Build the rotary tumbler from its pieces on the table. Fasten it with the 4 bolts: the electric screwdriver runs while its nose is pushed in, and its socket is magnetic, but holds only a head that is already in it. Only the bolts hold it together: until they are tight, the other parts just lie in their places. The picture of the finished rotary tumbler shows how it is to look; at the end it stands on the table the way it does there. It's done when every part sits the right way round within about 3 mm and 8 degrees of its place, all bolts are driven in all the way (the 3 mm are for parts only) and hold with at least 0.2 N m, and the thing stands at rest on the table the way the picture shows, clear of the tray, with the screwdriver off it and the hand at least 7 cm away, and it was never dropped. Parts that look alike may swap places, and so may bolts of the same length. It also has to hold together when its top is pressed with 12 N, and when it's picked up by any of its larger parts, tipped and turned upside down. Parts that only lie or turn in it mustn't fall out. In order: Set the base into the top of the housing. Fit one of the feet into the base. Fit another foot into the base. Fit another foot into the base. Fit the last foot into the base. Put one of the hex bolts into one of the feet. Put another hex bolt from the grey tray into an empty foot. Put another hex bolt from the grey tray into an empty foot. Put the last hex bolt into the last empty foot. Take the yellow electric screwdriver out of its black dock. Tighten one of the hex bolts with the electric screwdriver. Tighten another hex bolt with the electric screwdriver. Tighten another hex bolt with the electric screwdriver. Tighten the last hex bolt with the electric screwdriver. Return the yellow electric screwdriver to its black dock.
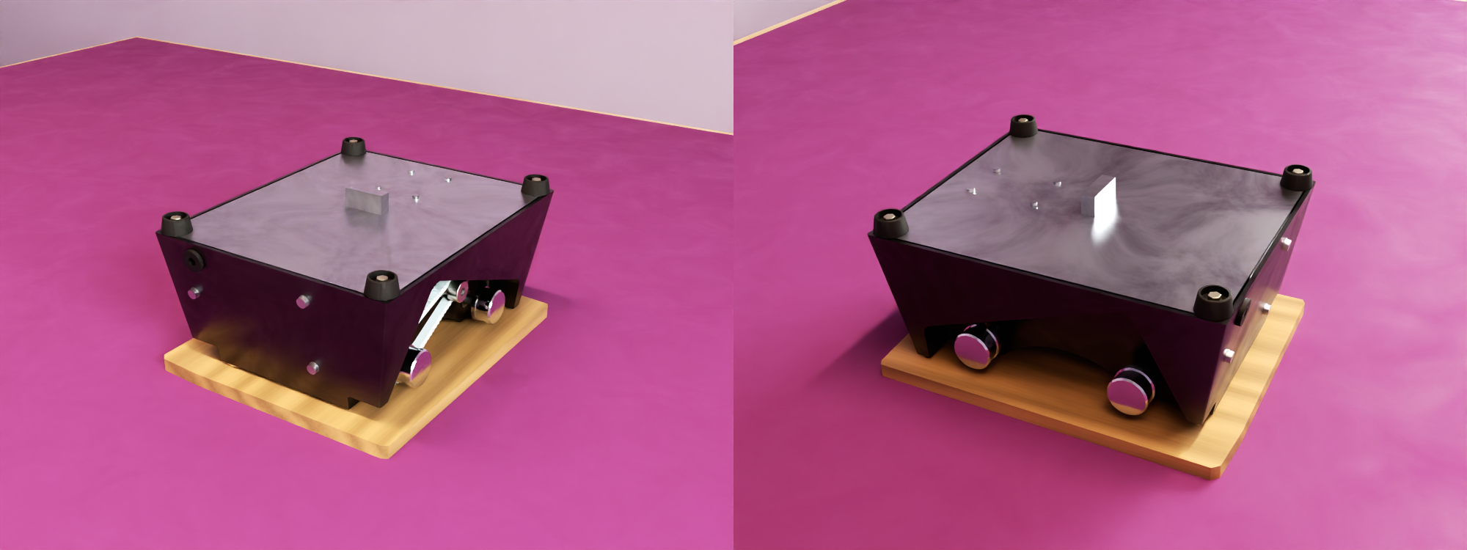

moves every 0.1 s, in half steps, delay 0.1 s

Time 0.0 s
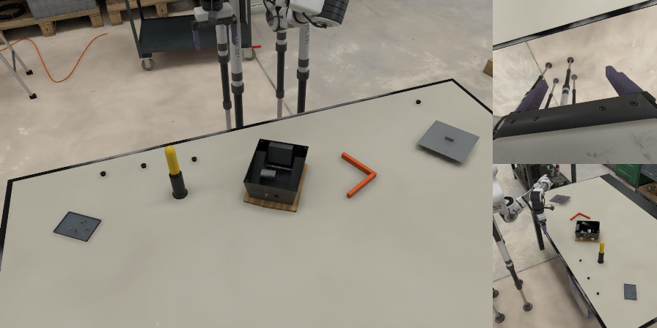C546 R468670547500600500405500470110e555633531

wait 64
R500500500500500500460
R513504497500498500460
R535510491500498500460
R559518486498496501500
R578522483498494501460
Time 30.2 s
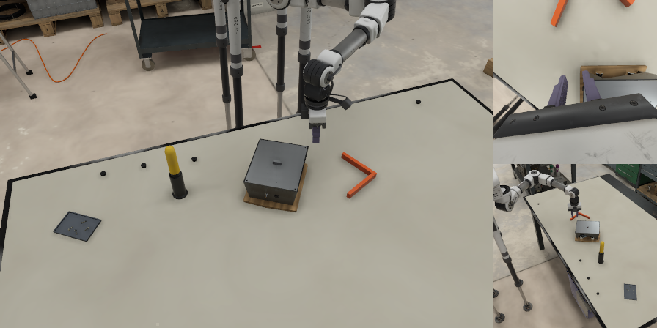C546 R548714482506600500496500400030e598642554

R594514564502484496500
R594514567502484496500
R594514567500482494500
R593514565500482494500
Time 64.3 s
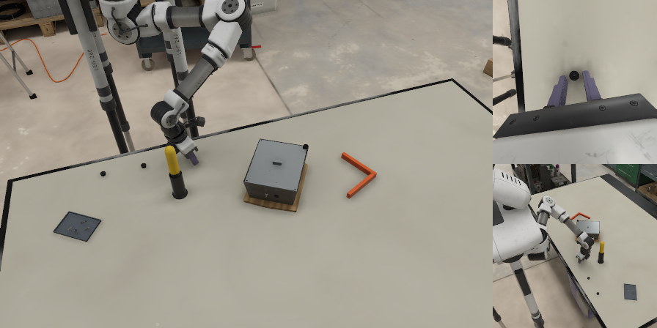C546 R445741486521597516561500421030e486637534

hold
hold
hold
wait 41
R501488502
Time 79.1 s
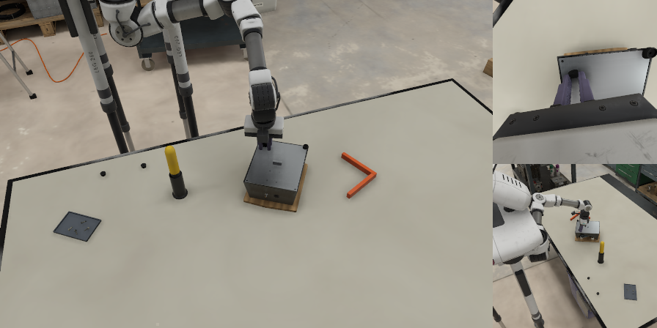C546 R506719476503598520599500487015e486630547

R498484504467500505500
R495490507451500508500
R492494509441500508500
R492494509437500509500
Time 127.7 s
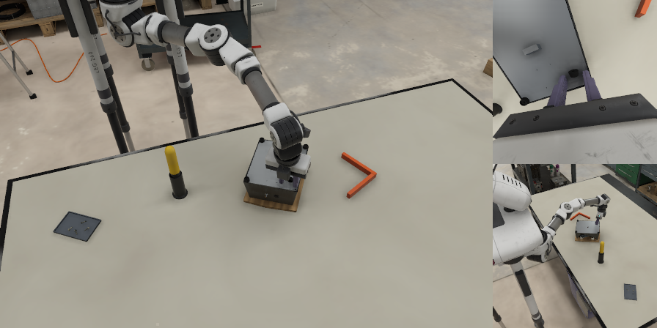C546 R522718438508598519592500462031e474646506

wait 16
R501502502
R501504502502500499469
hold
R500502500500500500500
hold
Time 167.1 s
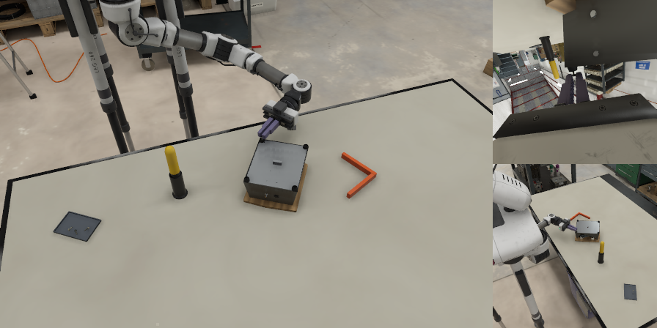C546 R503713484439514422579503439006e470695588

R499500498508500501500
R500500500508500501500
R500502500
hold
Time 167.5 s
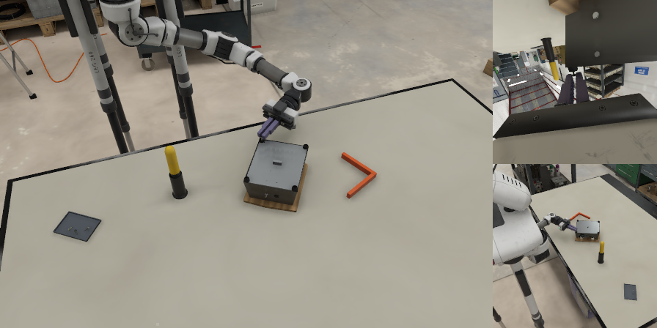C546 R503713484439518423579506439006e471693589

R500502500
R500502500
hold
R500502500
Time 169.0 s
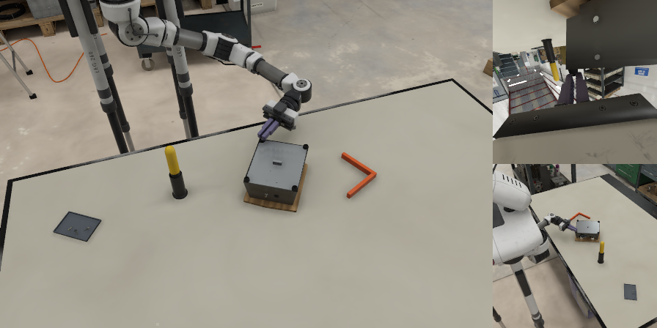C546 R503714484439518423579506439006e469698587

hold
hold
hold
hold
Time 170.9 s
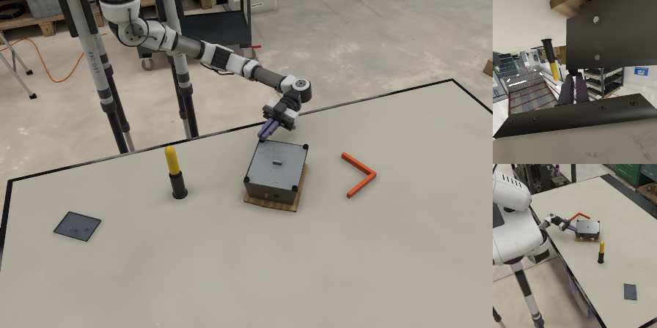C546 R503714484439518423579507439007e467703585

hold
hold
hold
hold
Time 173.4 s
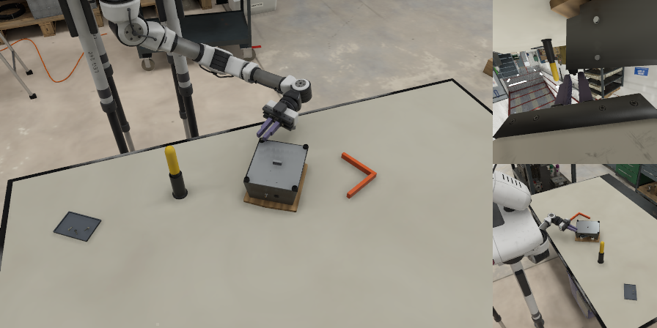C546 R503714484439518423579507439013e466705583

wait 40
R500496500
R502484499
R502468499
R500448500
R498436501
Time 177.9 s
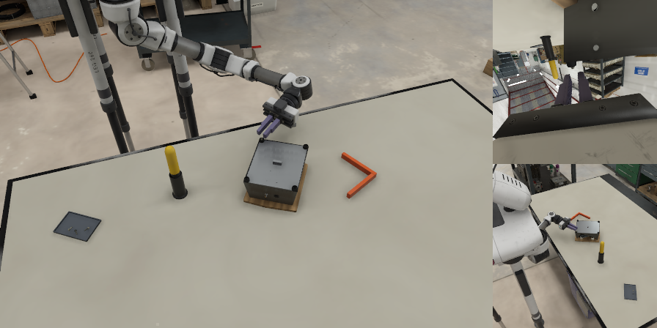C546 R503710484439518423579507439013e466704583

R498442501
R498460501
R500480500
hold
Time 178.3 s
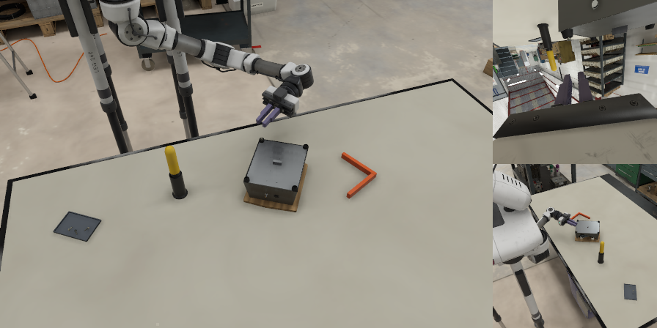C546 R503700484439518423579507439013e468701585

hold
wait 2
B499498500
B498493500
B496486500
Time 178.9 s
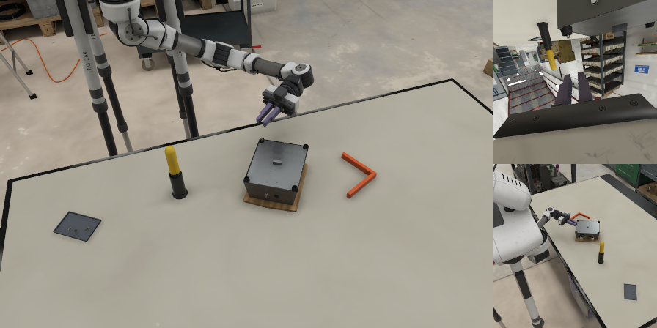C546 R503700484439518423579507439013e468700585

B494480500
B493474500
B491469500
B490465500
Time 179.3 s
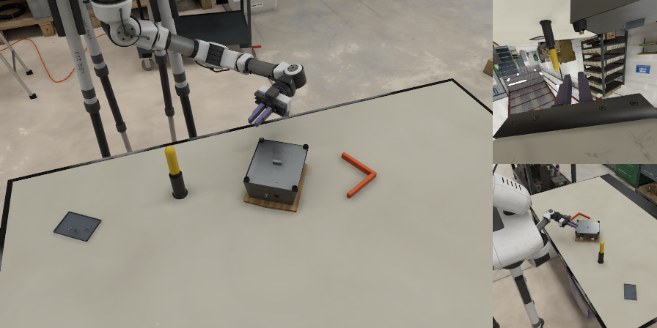C546 R495700484439518423579507439013e461700585

B489461500
B488459500
B487457500
B487456500
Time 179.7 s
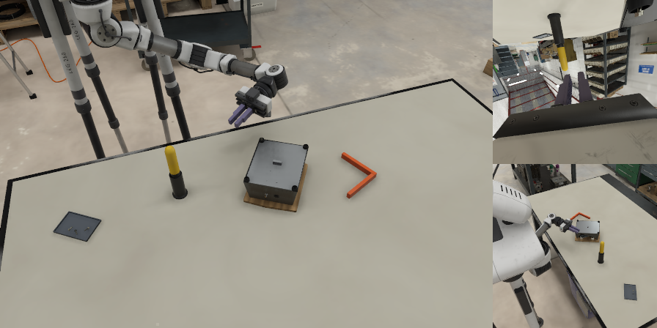C546 R479700483439518423579507439013e445700584

B487455500
B488456500
B488458500
R500500500 B489462500
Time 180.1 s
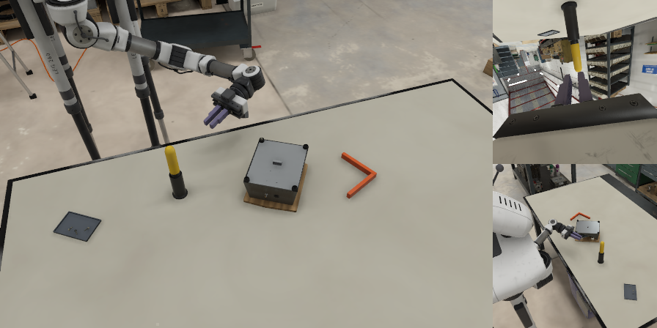C546 R460699483439518423579507439013e426700584

B490465500
B491469500
B492474500
B494480500
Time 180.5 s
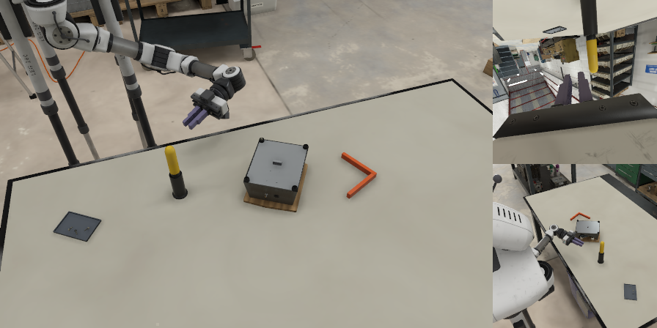C546 R445699482439518423579507439013e410700584

B496486500
B498493500
hold
hold
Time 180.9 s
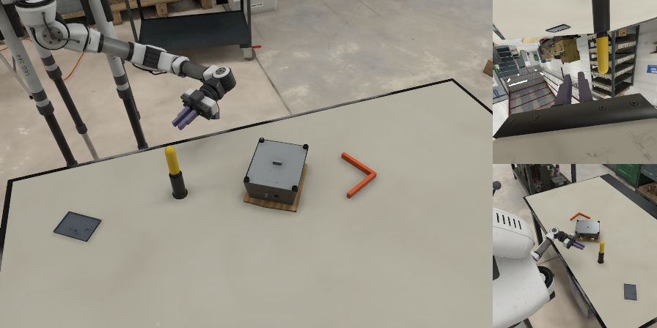C546 R438699482439518423579507439013e404700583

hold
hold
hold
hold
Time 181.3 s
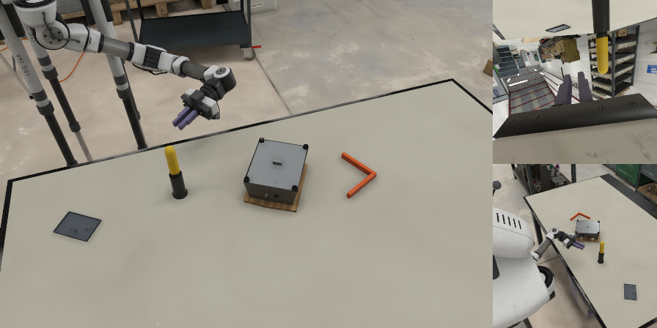C546 R438699482439518423579507439013e404700583

hold
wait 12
R496500498
R483502496502502499500
R464502489503504497500
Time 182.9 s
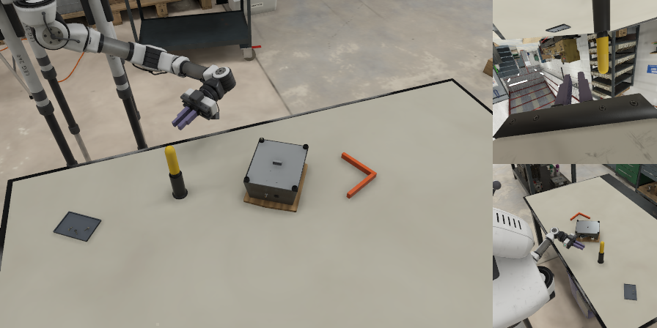C546 R438700482439518423579507439013e404700584

R435504477505506493500
R415506465506506492500
R406504452508508491500
R407504440509510489500
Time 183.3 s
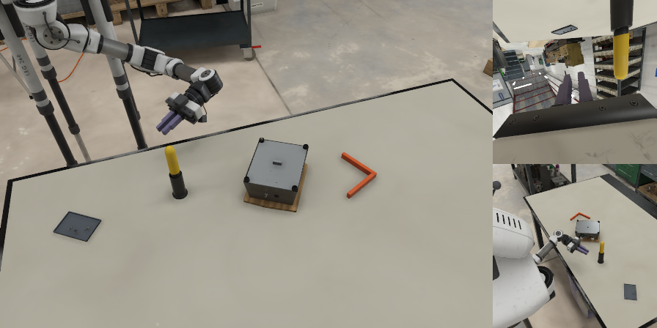C546 R424700477437524426577505437013e401703585

R413508432509510489500
R418510428509510489500
R421506426507508489500
R424504423507508489500
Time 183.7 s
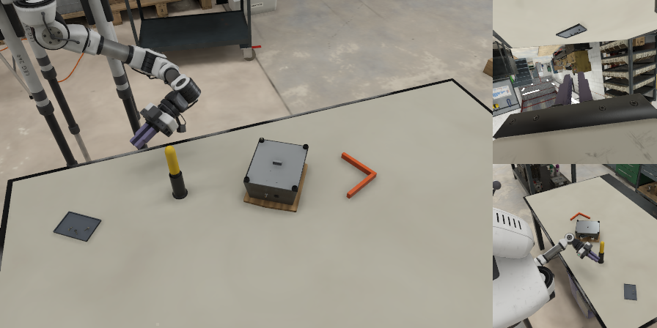C546 R407702462434533432573504431013e403703581

R428504419508508488500
R431506414508510488500e539468432
R433506410508508488500
R436506407507508489500
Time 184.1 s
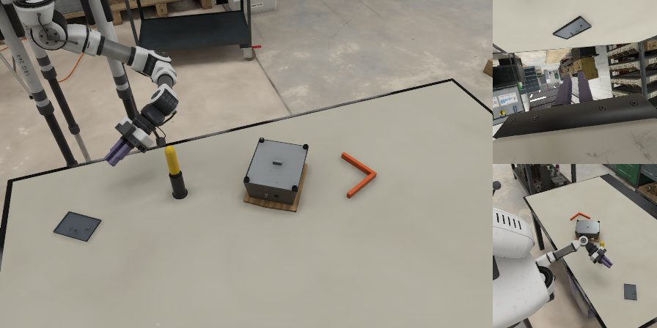C546 R392703445433542439568502427013e409699569

R441508406507508489500
R443516406507508489500
R447532411507506489500
R453550424505506490500
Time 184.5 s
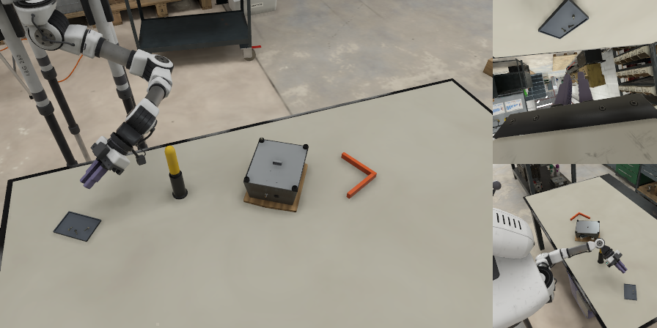C546 R380705426433550445564501423013e415693550

R468576451502504493500
R485598476502502496500
R498606494
R502598499
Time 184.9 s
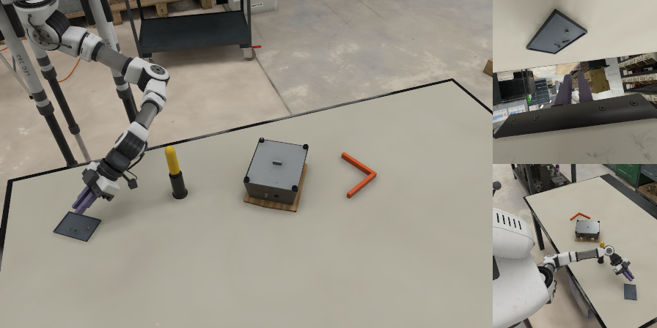C546 R374722417434554449561500421013e413695538

R503576500
R499552498
R499526498
R500510500
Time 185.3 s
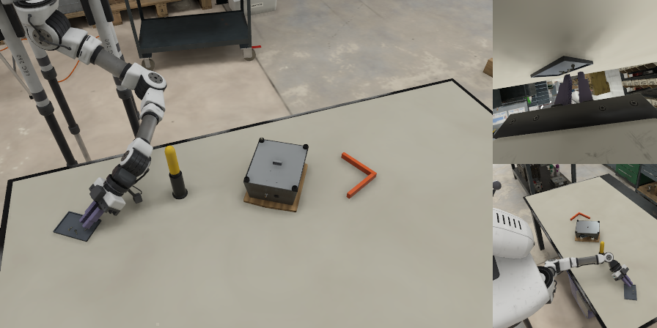C546 R374736417434554448562500421013e409702538

hold
hold
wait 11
R500504500500498500500
R503508500500496500500
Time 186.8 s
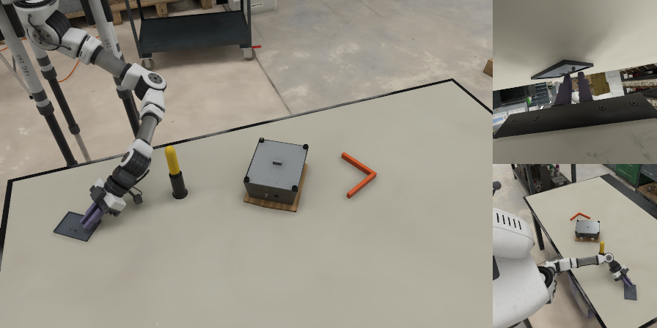C546 R374736417434555448562500421013e408702538

R503510500
R502510499
R500510500
hold
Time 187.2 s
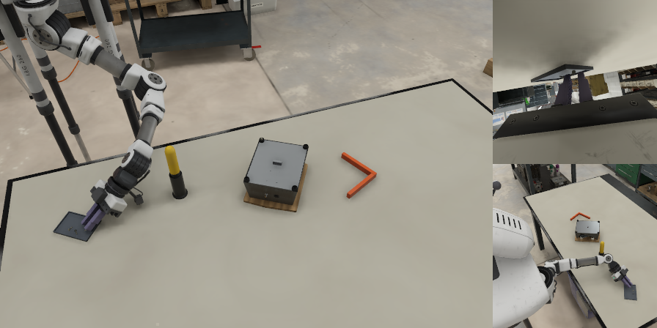C546 R374738417435555447563500422013e408703539

R500504500
hold
hold
hold
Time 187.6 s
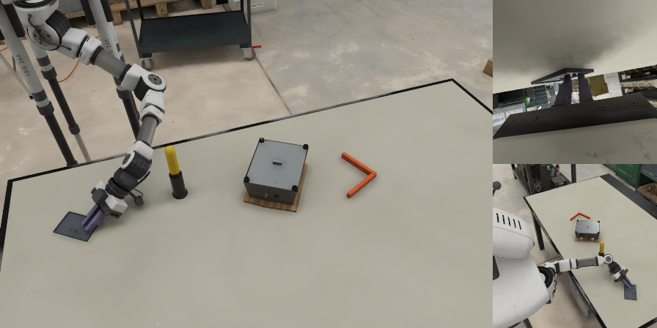C546 R374739417435554447563500422013e408703539

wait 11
R500500500500500500487
hold
hold
hold
hold
hold
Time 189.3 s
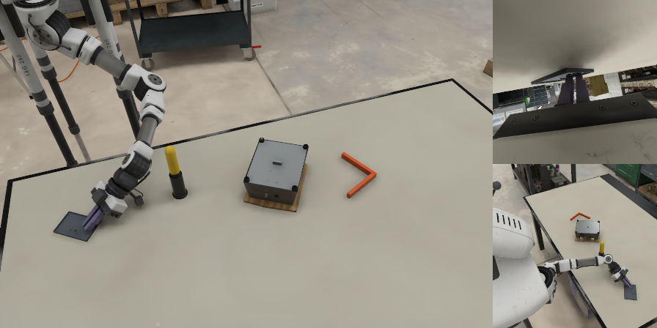C546 R374739417435554447563500422006e408703539

R500502500
hold
hold
R500504500
hold
R500502500
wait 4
Re506490500
hold
hold
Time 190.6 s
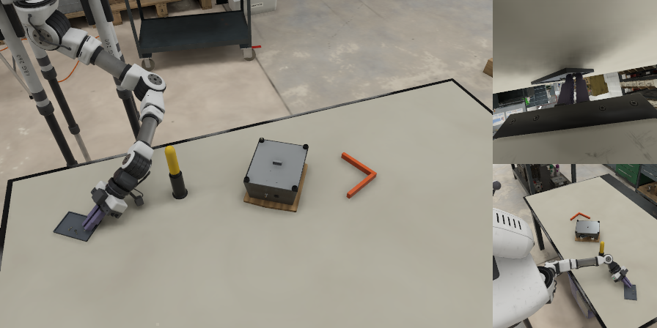C546 R374739417435554447563500422006e408703539

hold
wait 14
R500494500
R499480498
R499456498
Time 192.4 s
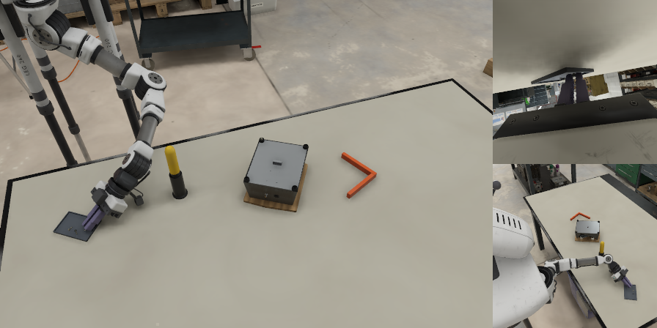C546 R374738417435554447563500422006e408702539

R497432500
R498412501
R500400500
R502396499
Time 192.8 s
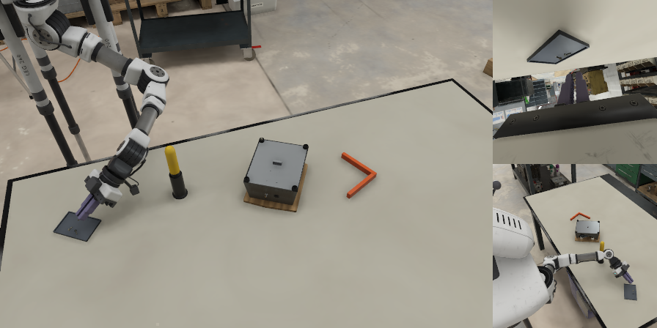C546 R374724417435555447563500422006e412696539

R500394500
R498396501
R498398501
R497400500
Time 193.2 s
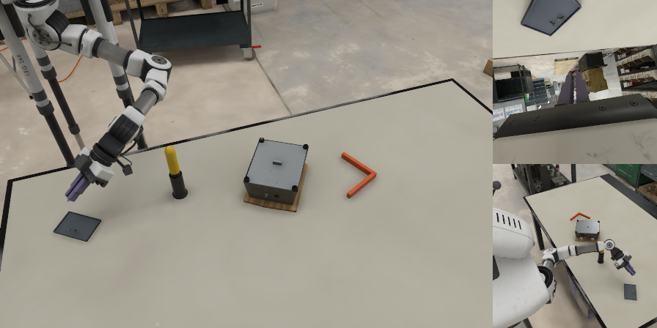C546 R374702417435555447563500422006e417686538

R500404500
R501420502
R501442502
R500466503
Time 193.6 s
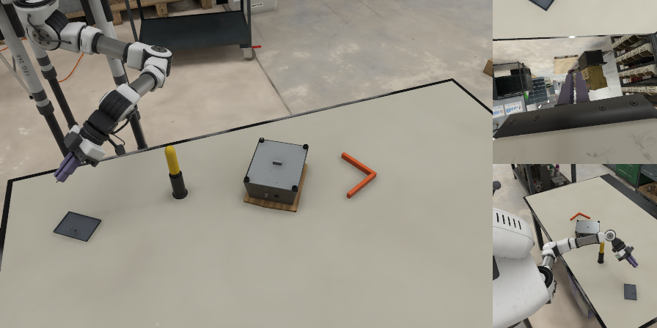C546 R374684418435555447563500422006e420676536

hold
R500496500
hold
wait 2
B500503500
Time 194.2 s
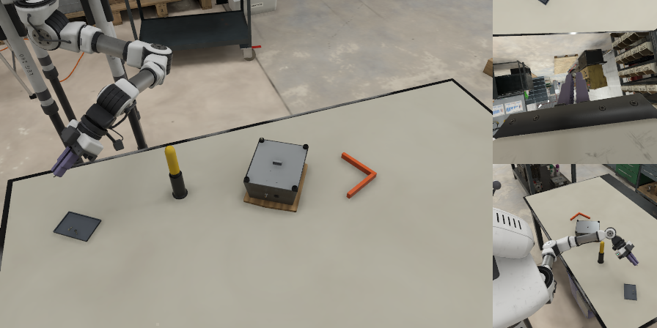C546 R374681418435554447563500422006e420674536

B501507500
B502511500
B503516500
B504520500
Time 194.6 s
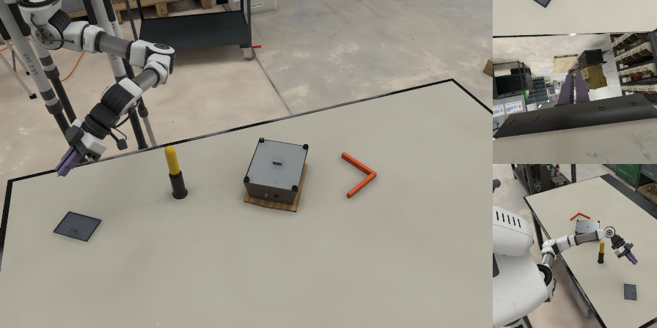C546 R377681418435554447563500422006e423674536

B505524500
B505528500
B505531500
B506534500
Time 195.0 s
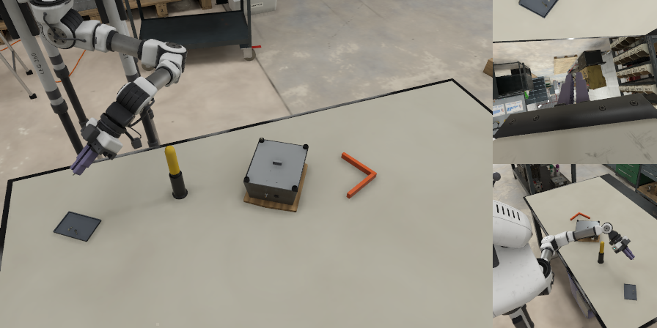C546 R387681419435555447563500422006e432674537

B507537500
B507540499
B508542499
B508544500
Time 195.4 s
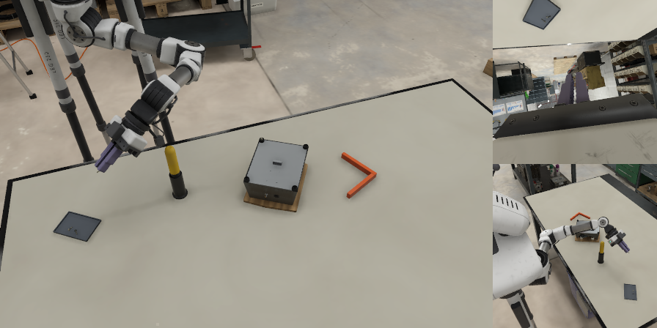C546 R402681421435554447563500422006e447674539

B508546500
B508547500
B509547500
B509547500
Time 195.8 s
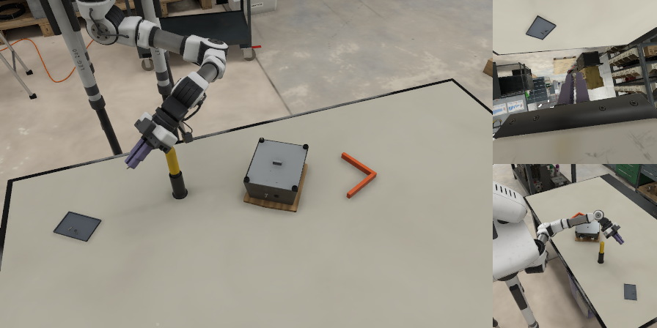C546 R421681424435554447563500422006e465674541

B508547500
B508546500
B508545500
R500500500 B508543499
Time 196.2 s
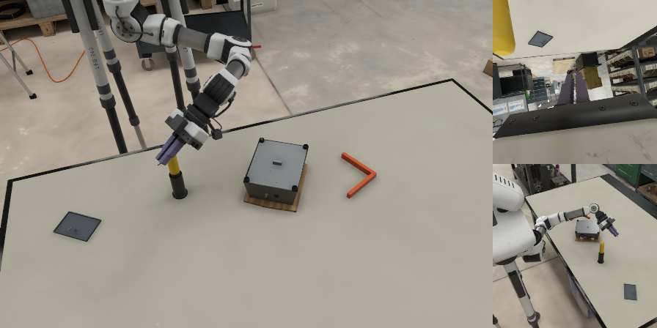C546 R440681426435554447563500422006e485674544

B508542499
B507539500
B506537500
B506534500
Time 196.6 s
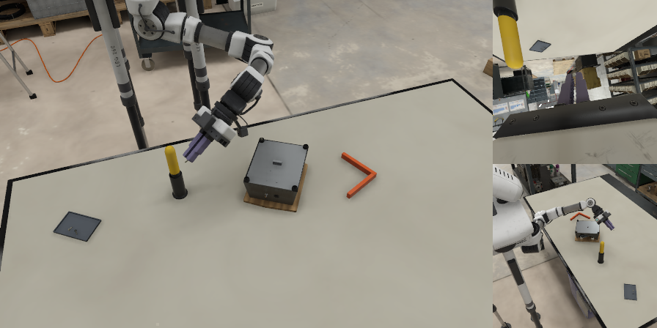C546 R457681428435554447563500422006e502674546

B506530500
B505526500
B504523500
B503519500
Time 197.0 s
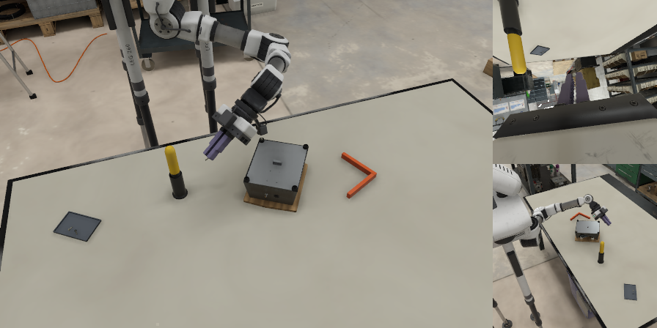C546 R469681430435554447563500422006e515674547

B503515500
B502510500
B501506500
hold
